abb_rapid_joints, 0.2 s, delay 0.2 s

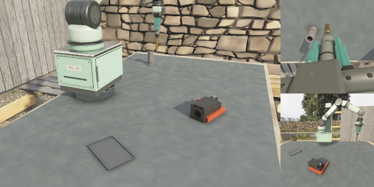R joints -90 41 -25 86 20 56 51, 148 498 261, 0 1 -100, 16 -99 -1, 31. Camera 638 -919 476, -36 84 -40, 92 39 -1
MoveAbsJ [-90.2,41.4,-24.7,86.0,19.5,56.4,50.7], vmax, fine, tool0;
g_MoveTo 30.6;

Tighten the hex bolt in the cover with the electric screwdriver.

MoveAbsJ [-83.6,34.9,-26.3,97.4,19.2,51.6,45.2], vmax, fine, tool0;
g_MoveTo 20.6;
